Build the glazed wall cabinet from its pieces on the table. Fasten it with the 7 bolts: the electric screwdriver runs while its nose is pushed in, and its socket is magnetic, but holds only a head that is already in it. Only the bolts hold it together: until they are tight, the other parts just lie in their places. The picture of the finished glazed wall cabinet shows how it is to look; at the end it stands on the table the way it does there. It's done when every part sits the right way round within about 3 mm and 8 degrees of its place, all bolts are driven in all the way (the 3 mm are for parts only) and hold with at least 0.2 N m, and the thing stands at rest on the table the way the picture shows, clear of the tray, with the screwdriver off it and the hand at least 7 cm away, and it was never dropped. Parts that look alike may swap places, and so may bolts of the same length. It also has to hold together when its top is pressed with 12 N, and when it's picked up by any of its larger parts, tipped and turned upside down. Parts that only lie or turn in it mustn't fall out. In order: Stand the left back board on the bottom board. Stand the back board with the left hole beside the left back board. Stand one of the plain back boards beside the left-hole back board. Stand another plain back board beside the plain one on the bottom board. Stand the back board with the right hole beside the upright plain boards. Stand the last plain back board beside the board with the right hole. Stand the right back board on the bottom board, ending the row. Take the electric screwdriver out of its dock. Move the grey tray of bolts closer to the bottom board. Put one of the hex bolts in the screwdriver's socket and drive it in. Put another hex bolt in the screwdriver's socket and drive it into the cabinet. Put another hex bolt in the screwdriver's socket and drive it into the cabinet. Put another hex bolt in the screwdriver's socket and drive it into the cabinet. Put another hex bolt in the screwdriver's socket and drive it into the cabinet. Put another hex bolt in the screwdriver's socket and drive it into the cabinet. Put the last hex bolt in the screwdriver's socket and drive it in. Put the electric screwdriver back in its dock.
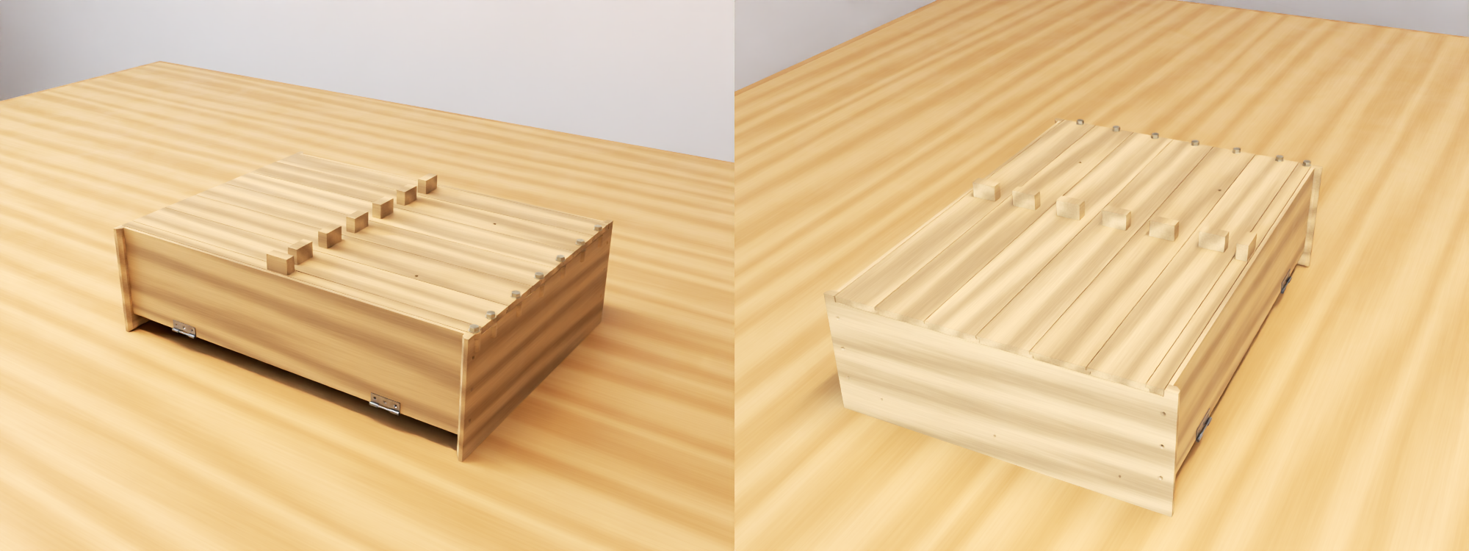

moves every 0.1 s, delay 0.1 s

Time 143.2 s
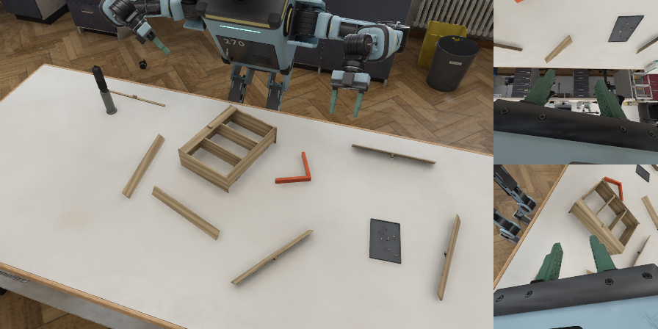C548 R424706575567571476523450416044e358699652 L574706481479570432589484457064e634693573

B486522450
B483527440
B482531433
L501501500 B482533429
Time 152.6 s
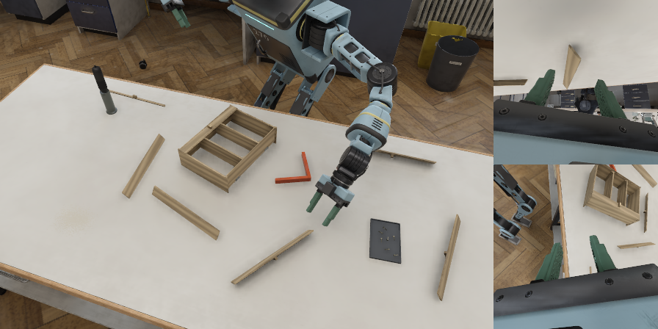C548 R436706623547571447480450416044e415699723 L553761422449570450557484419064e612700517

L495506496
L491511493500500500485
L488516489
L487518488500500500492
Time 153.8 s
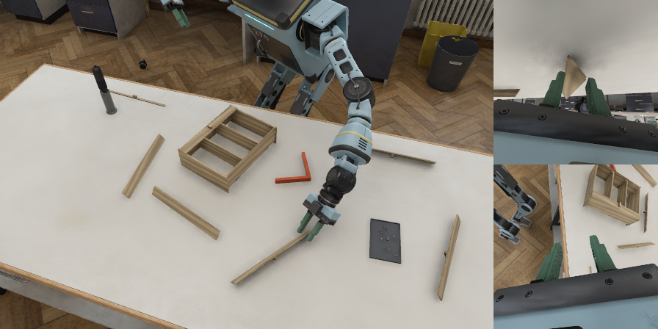C548 R436706623547571447480450416044e415699723 L543774414449570450557484419034e594708510

hold
hold
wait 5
L500499500500500500479
L500497499
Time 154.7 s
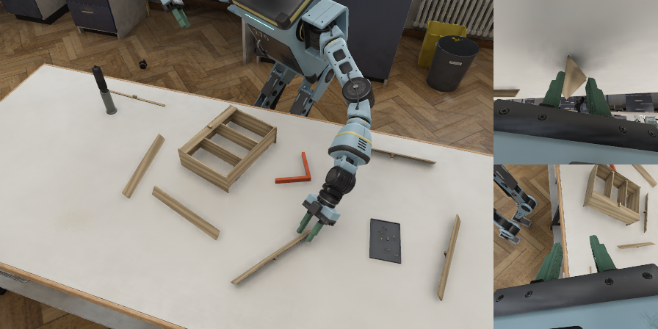C548 R436706623547571447480450416044e415699723 L543774414449570450557484419034e593709510

L500496499500500500469
L500497500
L502502500
hold
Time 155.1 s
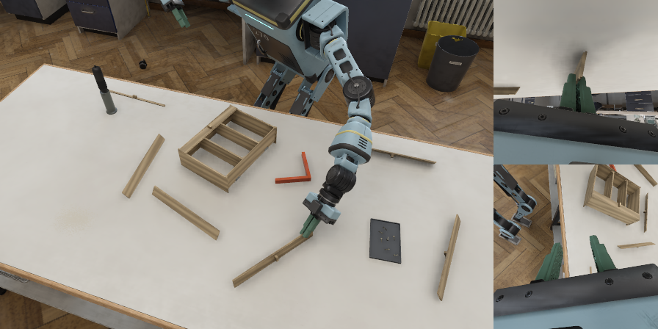C548 R436706624547571447480450416044e415699723 L543772413449570450557484419003e593708510

L500501500
hold
hold
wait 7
L501497501
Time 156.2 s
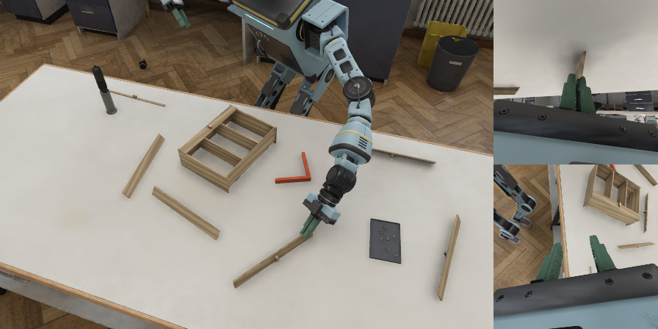C548 R436706624547571447480450416044e415699723 L543772413449570450557484419003e594708510

L501491501
L501481502
L501474504500501500500
L498469509500504498500
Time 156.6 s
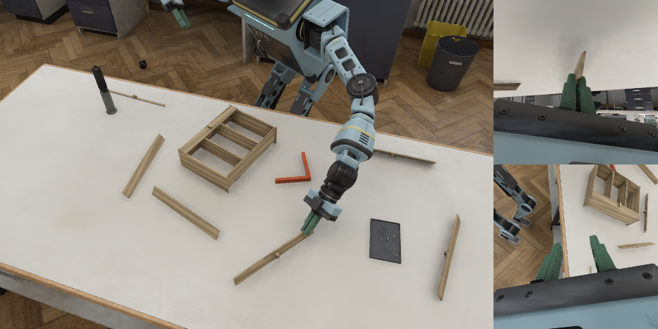C548 R436706623547571447480450416044e415699723 L544767414449570450557484419003e596705510

L491468517500507496500
L486468526499511494500
L483469533499514493500
L481469536499516493500
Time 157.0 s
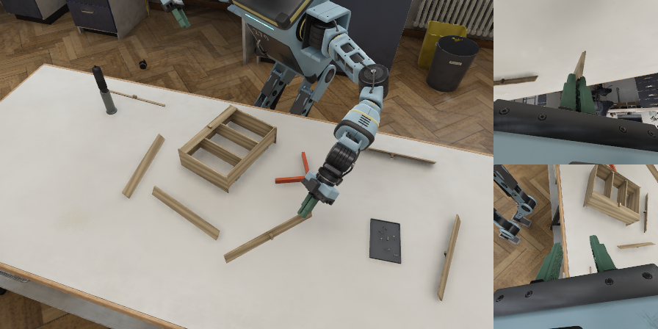C548 R436706623547571447480450416044e415699723 L540753423448573456545480413003e604698513

L478469536499516493500
L478469537499517493500
L477468538500517494500e504490502
Re499503499 L477469538500518495500
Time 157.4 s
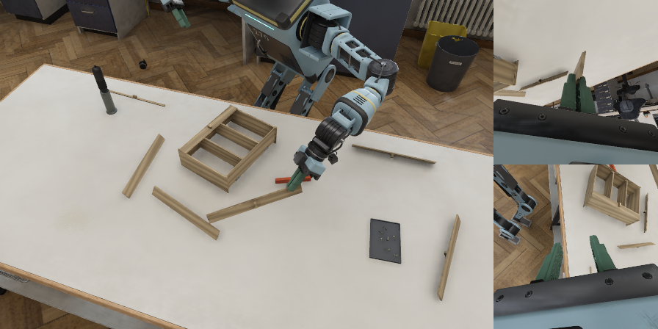C548 R436706623547571447480450416044e415699723 L531740439447579468520474405003e609695515

L477470538499518495500e498491500
Re499503498 L477472539499519495500
L474470539499519496500e493486498
Re499504499 L476477541499519496500
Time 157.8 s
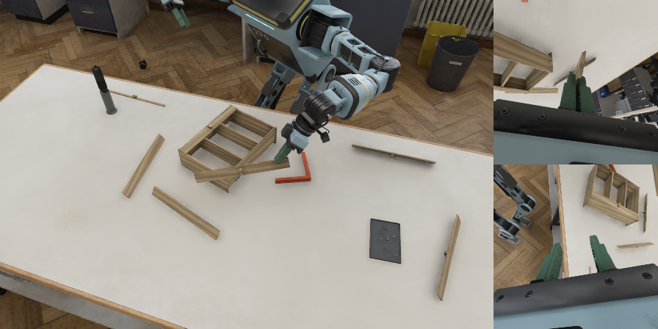C548 R436707624547571447480450415044e415699723 L521727456447582481492472404003e609691515

L475474541499520497500e491487497
Re499503499 L478479542500520497500
L476476542499521498500e487485497
L478481543499521497500
